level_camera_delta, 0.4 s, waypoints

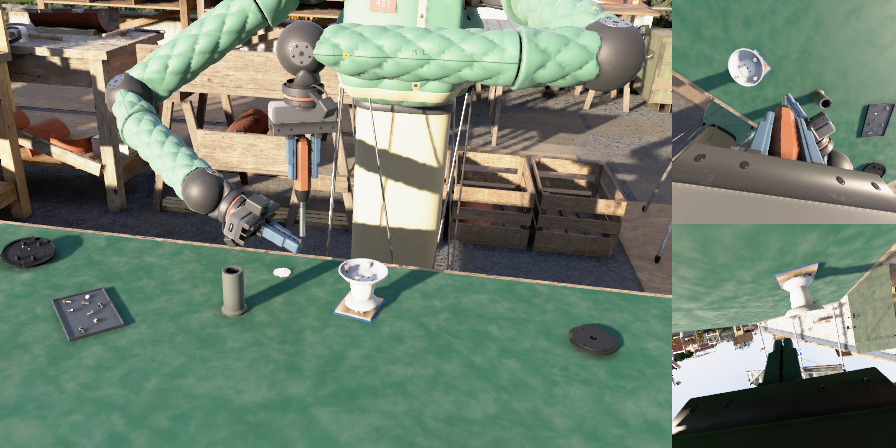R -62 541 1067, 85 32 -41, 44 0 90, 2. L -47 394 1061, 0 100 -1, -97 0 -26, 29. Base. Camera 668, 1 42 91, 100 -3 0

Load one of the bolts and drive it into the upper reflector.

R500500500500500500499 L497506501500500500471 B500500500
